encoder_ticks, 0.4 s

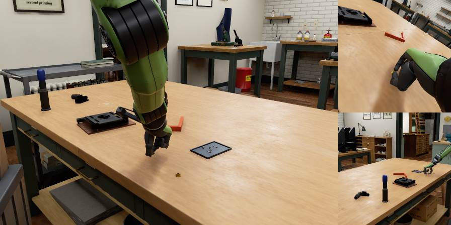R joints -18 24 70 -16 52, 331 -377 12, 13 13 -98, 82 -56 4, 0, tips 18 37 106, 19 57 107, 7 45 64, -10 42 57. Torso joints 908. Base. Camera -464 -261 389, 94 -20 -29, -21 -98 -1
1846,2316,2840,1868,2644,0,18,37,106,19,57,107,7,45,64,-10,42,57,908,0,0,2048

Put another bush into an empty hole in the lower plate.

1839,2316,2866,1855,2452,1,18,40,105,19,54,106,7,45,64,-10,42,58,908,0,0,2048
